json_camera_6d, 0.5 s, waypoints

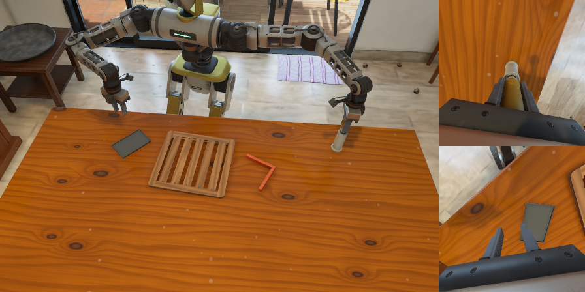R -428 -153 1497, 0 64 77, 88 37 -31, 36. L 512 -84 1411, 0 64 77, 15 -76 63, 31. Base. Camera 1171, 0 -64 -77
{"right": {"position": [-0.428, -0.153, 1.497], "rotation": [0.482, -0.675, 0.559, 0.876, 0.369, -0.309], "gripper": 0.036}, "left": {"position": [0.512, -0.084, 1.411], "rotation": [-0.988, -0.118, 0.097, 0.153, -0.757, 0.635], "gripper": 0.031}, "base": [0.000, 0.000, 0.000]}

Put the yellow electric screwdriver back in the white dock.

{"right": {"position": [-0.428, -0.154, 1.497], "rotation": [0.482, -0.675, 0.559, 0.876, 0.369, -0.309], "gripper": 0.036}, "left": {"position": [0.512, -0.078, 1.420], "rotation": [-0.989, -0.116, 0.096, 0.151, -0.757, 0.636], "gripper": 0.021}, "base": [0.000, 0.000, 0.000]}
